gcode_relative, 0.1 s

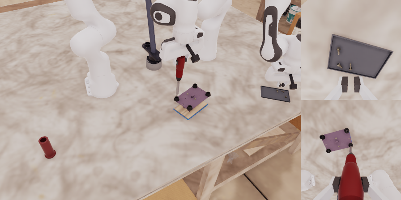R 386 -87 1070, 0 0 -100, 0 -100 0, 37. L 554 480 821, 0 0 -100, -49 -87 0, 11. Camera 1107 -635 1705, -63 34 -70, 48 88 0

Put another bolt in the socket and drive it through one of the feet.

T1 G91 G1 X0.0 Y0.1 Z-2.1 A0.0 B0.0 C0.0 S27.2
